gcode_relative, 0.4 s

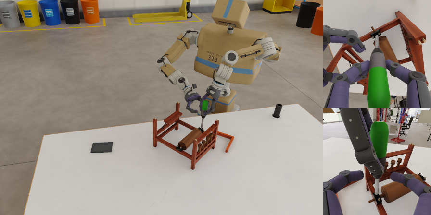R 558 80 202, 54 81 -25, 83 -56 0, 46, tips 0 -31 130, 0 31 130. L 570 94 217, 30 -23 -93, 56 83 -3, 23, tips 0 21 145, 0 -18 145. Base. Camera 1643 503 1006, -70 -44 -56, -54 84 1

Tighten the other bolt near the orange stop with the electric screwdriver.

T1 G91 G1 X-4.8 Y-19.7 Z5.5 A0.0 B0.0 C0.0 S45.9
T2 G91 G1 X-1.4 Y-16.1 Z3.9 A0.0 B0.0 C0.0 S8.0
